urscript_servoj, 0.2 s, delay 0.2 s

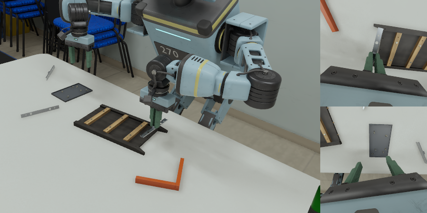R joints 122 69 -83 130 -85 96 -133, 393 -298 903, -1 0 -100, 26 -97 -1, 70. L joints 117 42 -89 117 86 -90 80, 449 161 841, 0 0 -100, 8 -100 0, 7. Torso joints 341. Base. Camera 1208 744 1461, -69 -52 -50, -63 77 8
servoj([2.1298, 1.2047, -1.4423, 2.2749, -1.4770, 1.6682, -2.3295]) # right
rq_move(93) # right
servoj([2.0432, 0.7320, -1.5493, 2.0498, 1.5015, -1.5627, 1.3967]) # left
rq_move(239) # left
set_torso([0.341])
set_base([0.000, 0.000, 0.0000])

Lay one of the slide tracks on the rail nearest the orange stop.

servoj([2.1344, 1.2039, -1.4392, 2.2753, -1.4727, 1.6716, -2.3276]) # right
servoj([2.0277, 0.5140, -1.5687, 1.9128, 1.4699, -1.5452, 1.5702]) # left
rq_move(255) # left
set_torso([0.339])
